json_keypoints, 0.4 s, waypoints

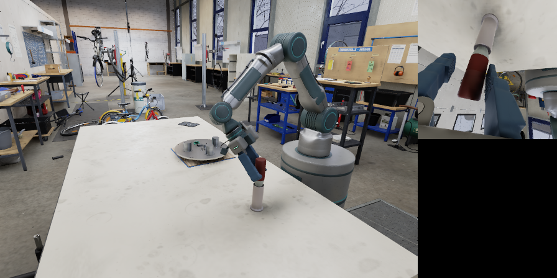R 479 185 147, -45 46 -76, -71 -70 0, 60. Base. Camera 952 808 530, -37 -87 -33, -92 39 1
{"arm": {"points": [533.4, 129.9, 238.6, 507.5, 213.2, 146.9, 450.5, 156.5, 146.8]}, "base": [0.0, 0.0, 0.000]}

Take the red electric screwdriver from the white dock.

{"arm": {"points": [532.3, 131.2, 237.0, 492.5, 200.7, 145.3, 463.8, 172.2, 145.1]}, "base": [0.1, 0.0, 0.000]}
